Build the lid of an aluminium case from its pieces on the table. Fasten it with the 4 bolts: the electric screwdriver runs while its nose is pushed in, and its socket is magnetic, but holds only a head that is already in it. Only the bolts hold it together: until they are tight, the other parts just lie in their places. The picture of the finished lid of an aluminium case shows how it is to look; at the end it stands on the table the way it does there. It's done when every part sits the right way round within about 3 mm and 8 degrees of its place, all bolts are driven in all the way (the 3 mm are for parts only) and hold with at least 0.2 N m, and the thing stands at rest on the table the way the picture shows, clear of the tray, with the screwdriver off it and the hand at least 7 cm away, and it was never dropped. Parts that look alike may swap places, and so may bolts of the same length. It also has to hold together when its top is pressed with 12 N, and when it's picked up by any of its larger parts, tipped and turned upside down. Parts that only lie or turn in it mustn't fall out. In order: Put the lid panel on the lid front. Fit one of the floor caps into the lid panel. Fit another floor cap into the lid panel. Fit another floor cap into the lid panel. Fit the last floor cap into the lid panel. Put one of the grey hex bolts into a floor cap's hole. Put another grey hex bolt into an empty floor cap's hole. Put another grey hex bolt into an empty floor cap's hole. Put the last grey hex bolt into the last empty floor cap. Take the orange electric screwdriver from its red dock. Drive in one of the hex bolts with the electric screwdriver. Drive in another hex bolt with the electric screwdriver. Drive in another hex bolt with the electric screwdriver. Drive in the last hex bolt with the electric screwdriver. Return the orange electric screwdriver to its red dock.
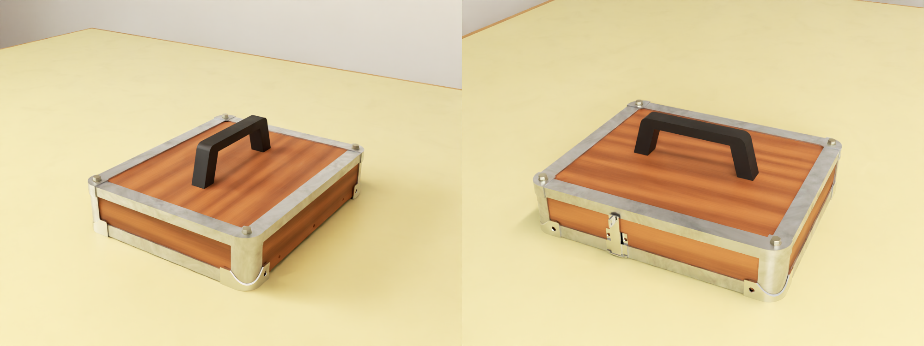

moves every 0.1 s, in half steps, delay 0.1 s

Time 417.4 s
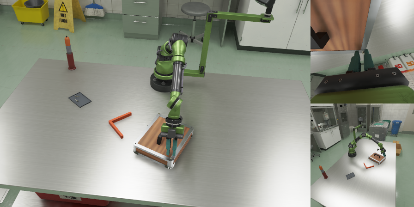C539 R523751472497588453598493480015e531666568

R500490503
hold
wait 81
R500500500500500500512
R493498504501500502500
R481494509503498503500
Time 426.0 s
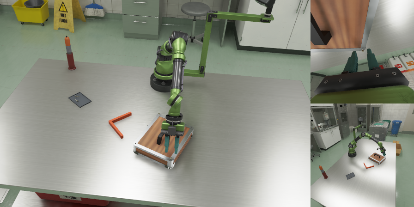C539 R524749472497588454598493480030e531664569

R463490516508496506500
R447486522511494509500
R433482529513492512500
R418478537516490512500
R411478540519490513500
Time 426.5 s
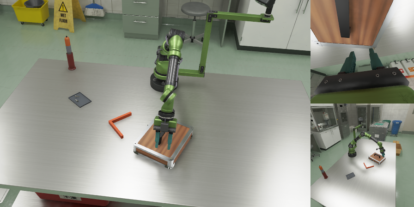C539 R512746477492591460599502485042e527662571

R409480542520490514500
R412482545520488514500
R413482546520488514500
R414486548522488513500
R416490549522488513500
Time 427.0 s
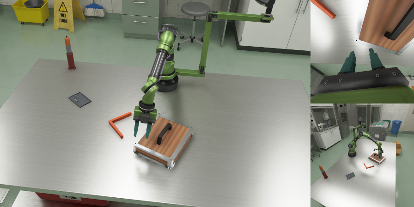C539 R488740489484596476599516497042e519659573

R417496554522488513500
R418500555525488513500
R419502559525488513500
R422502563525488510500
R424502566525488510500
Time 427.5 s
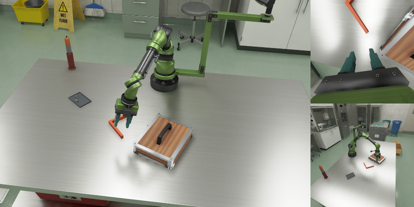C539 R465739504474596494595527514042e512659574

R426502567526486512500
R427500569528486510500
R426500570526488509500
R427500571526488509500
R428500573529488509500
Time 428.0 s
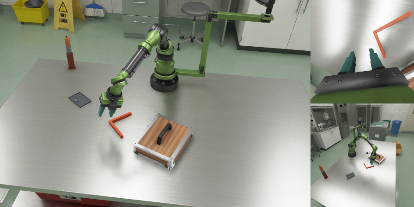C539 R444739523464592514590530532042e507659574

R431500573529488509500
R434500573528488508500
R437502573529488506500
R438510572529488506500
R440520571528488505500
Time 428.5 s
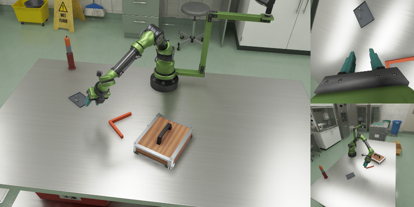C539 R425739543455583533583525550042e502661574

R439526574528490505500
R444534573528492505500
R447542570527492503500
R451548569524492503500
R453550568524492503500
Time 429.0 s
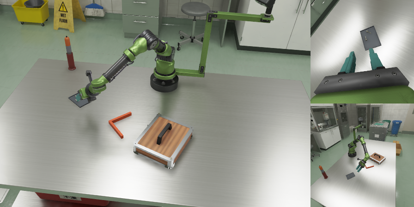C539 R409748563448570549577513563042e495668571

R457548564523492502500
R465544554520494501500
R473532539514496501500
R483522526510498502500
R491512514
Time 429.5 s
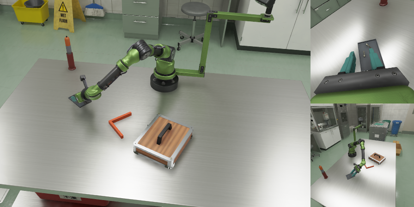C539 R399760578444559558573501569042e488678567

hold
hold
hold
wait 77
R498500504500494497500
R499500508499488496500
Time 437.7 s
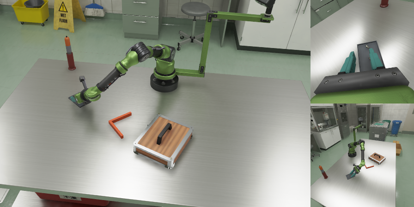C539 R397761580443558559572500569042e487680566

R498502513495480494500
R497502518494472490500
R495502525494464490500
R494502527493458492500
R495502525495460494500
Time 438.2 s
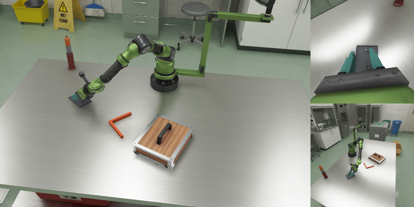C539 R396762585435564541552499585042e489672571

R497502521496464495500
R497502515497474497500
R499500508499484498500
R500500503500492500500
hold
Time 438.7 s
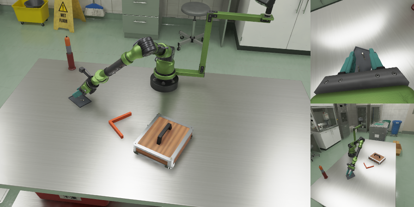C539 R396762590429567522529500596042e495673567

hold
hold
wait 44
R502500499500498500500
R511500491501496504500
R520500483502494509500
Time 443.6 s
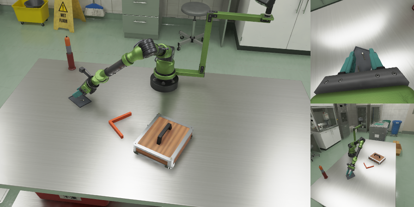C539 R396762590429567521528500596042e496674565

R527500474502492511500
R531498468503492513500
R529496472502492511500
R523496480502494509500
R512496490
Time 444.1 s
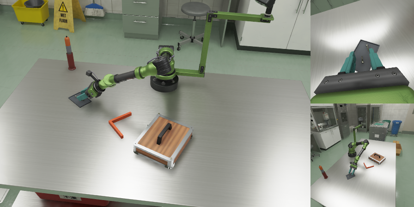C539 R403762583421559517522500598042e514691553

hold
hold
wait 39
R500500500500500500473
R500502500
R500504500
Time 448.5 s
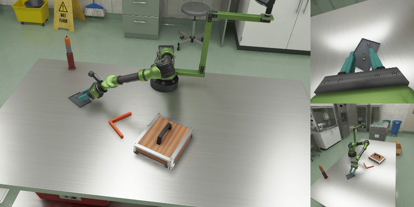C539 R405761582420558517520500598042e517693552

hold
hold
hold
hold
R500502500
R500504500
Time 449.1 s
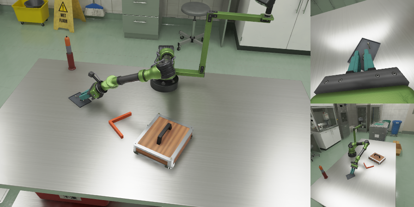C539 R405762582420558517520500598015e517694552

R500504500
R500506500
R501508502
R501508502500498500500
R501508502
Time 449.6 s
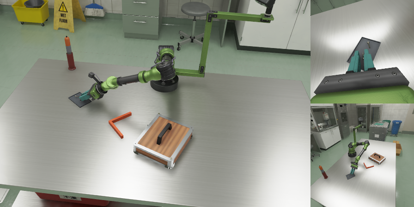C539 R405763582420558517520500598015e517696551

R500510500
R500510500
R500510500
hold
R500504500
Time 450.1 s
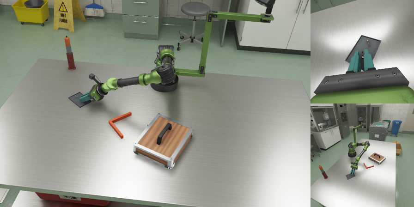C539 R405766582420558516520500598015e518700550

hold
R500504500500500500500
hold
hold
hold
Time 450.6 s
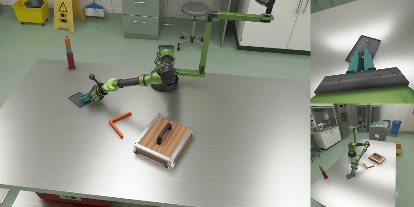C539 R405766582420557516520500598015e518700550

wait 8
R500502500
R500502500500500500485
hold
hold
hold
hold
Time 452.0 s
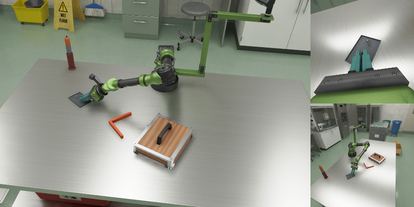C539 R405766582420557516520500598008e518701550

hold
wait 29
R502498499
R503492497499500498500
R509486489492504499500
R520482477483510499500
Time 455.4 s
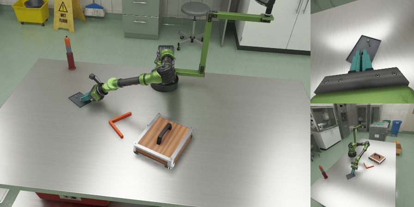C539 R405765581420558516520501598008e518699550

R535480461472516498500
R548478448462522496500
R557484437455526494500
R562490431451530492500
R563490429451532492500
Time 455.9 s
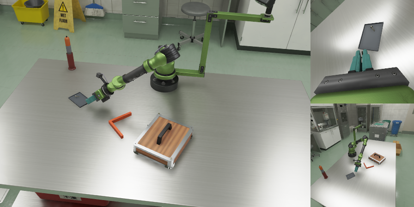C539 R417760568424565510539532587008e521677559

R563488429450534491500
R562488428451534489500
R559486425453536488500
R561488426453536488500
R562490428453536488500
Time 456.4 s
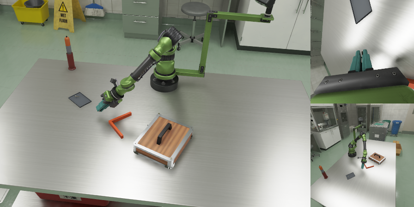C539 R434756548433574502566559547008e524661571

R563490429456538486500
R565490428457538484500
R562490428458540486500
R561490426459540483500
R563488427459540483500
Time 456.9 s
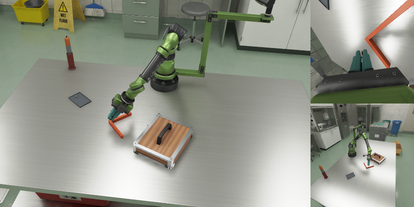C539 R452754528442581492582557493008e529658574

R566486427460542482500
R566488427462542480500
R565488428463542479500
R566488430463542479500
R565490428465542478500
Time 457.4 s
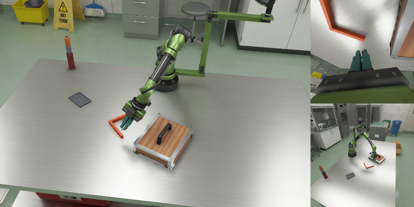C539 R470750508453586482577530444008e534660574

R559492433468540478500
R550496441473536478500
R537500454480526483500
R526504469485518489500
R515506484492510494500
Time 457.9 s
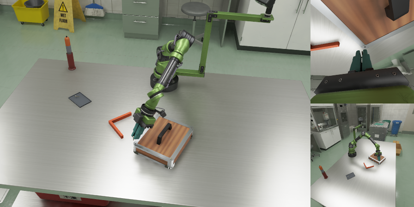C539 R484749493462589474557500418008e538665570

R506508495
hold
R500502500
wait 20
R498502501
R498506501
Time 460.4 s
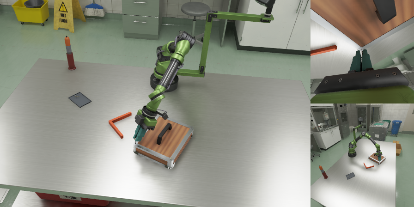C539 R485750491463589473554497416008e539666569

R498510501
R500510500
R500508500
R500508500
R500508500
